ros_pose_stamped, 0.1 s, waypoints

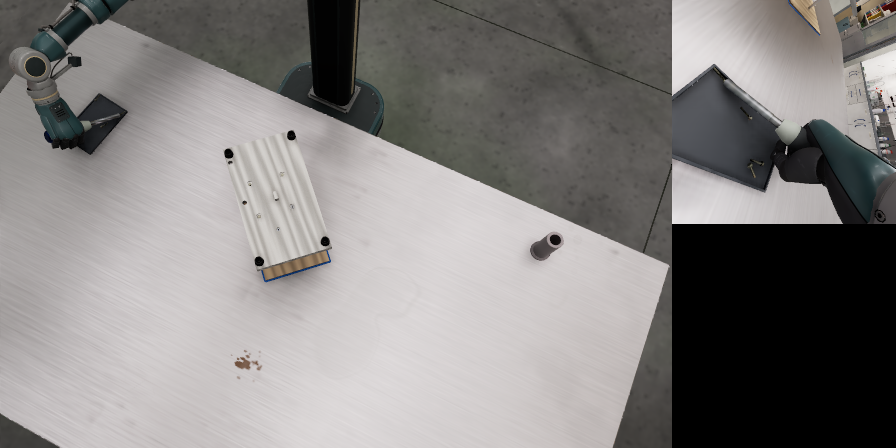R 615 -395 15, 34 -22 -92, 30 95 -11, 0, tips 35 64 102, 20 38 67, 6 37 67, -9 33 63, -22 32 60. Base. Camera 885 477 1310, -28 -13 -95, -44 90 1
pose: {position: {x: 0.6145, y: -0.3948, z: 0.0150}, orientation: {x: 0.137, y: 0.969, z: -0.085, w: 0.187}}
gripper: {position: 0.0000}
thumb: {thumb_x: 0.0350, thumb_y: 0.0642, thumb_z: 0.1022}
index: {index_x: 0.0198, index_y: 0.0379, index_z: 0.0674}
middle: {middle_x: 0.0055, middle_y: 0.0366, middle_z: 0.0673}
ring: {ring_x: -0.0089, ring_y: 0.0330, ring_z: 0.0627}
little: {little_x: -0.0222, little_y: 0.0315, little_z: 0.0598}
base: {forward: 0.0000, left: 0.0000, turn_left: 0.000}

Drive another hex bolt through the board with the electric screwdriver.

pose: {position: {x: 0.6100, y: -0.4023, z: 0.0137}, orientation: {x: 0.153, y: 0.963, z: -0.151, w: 0.164}}
thumb: {thumb_x: 0.0345, thumb_y: 0.0654, thumb_z: 0.1014}
index: {index_x: 0.0207, index_y: 0.0448, index_z: 0.0567}
middle: {middle_x: 0.0047, middle_y: 0.0444, middle_z: 0.0610}
ring: {ring_x: -0.0096, ring_y: 0.0419, ring_z: 0.0547}
little: {little_x: -0.0219, little_y: 0.0414, little_z: 0.0484}
base: {forward: 0.0001, left: -0.0004, turn_left: 0.000}
